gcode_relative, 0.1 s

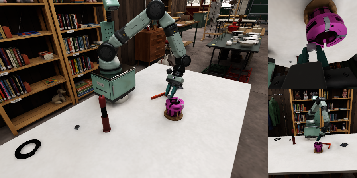R 403 73 138, -5 -53 -85, 100 -8 0, 25. Camera 724 -660 628, -55 67 -50, 78 63 -3

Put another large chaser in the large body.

G91 G1 X0.5 Y0.2 Z-1.1 A0.0 B0.0 C0.0 S0.0
